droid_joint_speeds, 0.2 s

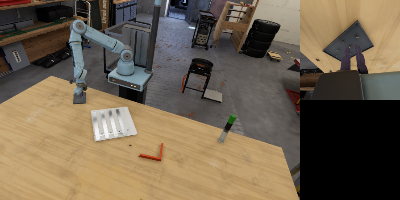R joints 58 58 38 123 -95 39 -61, 426 -204 814, 0 -5 -100, 99 15 0, 12. Torso joints 574. Base. Camera 1410 596 1691, -79 -19 -58, -32 94 12

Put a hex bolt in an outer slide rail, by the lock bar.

[-0.03, 0.02, -0.03, 0.04, 0.10, -0.13, -1.12, 0.83, 0.000, 0.000, 0.000, 0.00]
